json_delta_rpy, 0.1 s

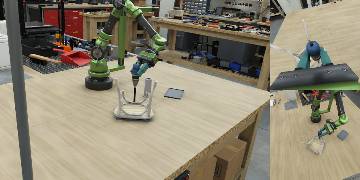R 357 -63 192, 0 -81 -59, -100 0 0, 35. Camera 1208 -1032 596, -62 70 -36, 73 68 6

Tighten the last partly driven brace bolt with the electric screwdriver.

{"arm": {"position": {"x": -0.2, "y": -0.1, "z": -0.3}, "grip": 0.27}}
